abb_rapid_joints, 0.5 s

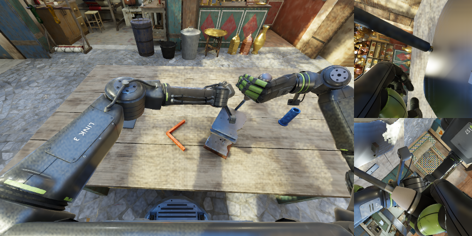R joints 35 57 -12 100 133 -77 -156, 471 -223 310, 68 74 -6, -72 64 -26, 0, tips 15 42 123, 21 49 125, 4 45 122, -12 47 122, -27 50 109. L joints 89 -13 -105 64 35 -47 38, 591 -216 144, 60 14 -79, -47 86 -21, 5, tips 18 -33 107, 18 -61 108, 7 -44 74, -10 -40 66, -21 -39 59. Torso joints 366. Base. Head 0 50. Camera 100 -4 570, 64 0 -77, 0 -100 0
T_ROB_R: MoveAbsJ [34.6,57.1,-11.5,99.7,133.0,-76.7,-156.1], vmax, fine, tool0;
T_ROB_R: g_MoveTo 0.0;
T_ROB_R: Set_thumb [15.5,42.0,122.7];
T_ROB_R: Set_index [21.1,48.5,124.8];
T_ROB_R: Set_middle [4.2,44.9,121.7];
T_ROB_R: Set_ring [-12.2,47.0,121.6];
T_ROB_R: Set_little [-27.5,49.8,108.6];
T_ROB_L: MoveAbsJ [88.8,-12.7,-104.6,63.9,34.5,-47.1,37.8], vmax, fine, tool0;
T_ROB_L: g_MoveTo 4.9;
T_ROB_L: Set_thumb [17.6,-32.7,106.7];
T_ROB_L: Set_index [18.0,-61.4,107.8];
T_ROB_L: Set_middle [6.6,-43.8,74.4];
T_ROB_L: Set_ring [-10.0,-40.2,66.0];
T_ROB_L: Set_little [-20.9,-38.7,59.2];
Set_torso [365.5];
Set_base [0.0,0.0,0.0];
Set_head [0.0,50.0];

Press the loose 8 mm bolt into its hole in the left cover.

T_ROB_R: MoveAbsJ [35.4,56.9,-11.9,99.0,132.8,-77.2,-155.9], vmax, fine, tool0;
T_ROB_R: Set_thumb [24.5,66.0,111.7];
T_ROB_R: Set_index [17.9,21.6,109.8];
T_ROB_R: Set_middle [4.7,43.7,120.8];
T_ROB_R: Set_little [-28.2,50.9,108.9];
T_ROB_L: g_MoveTo 4.5;
T_ROB_L: Set_thumb [17.6,-33.5,107.1];
T_ROB_L: Set_index [17.9,-61.3,107.8];
T_ROB_L: Set_middle [6.6,-43.9,74.6];
T_ROB_L: Set_ring [-10.1,-40.2,65.3];
T_ROB_L: Set_little [-20.6,-38.6,59.2];
Set_base [-0.1,-0.1,0.0];
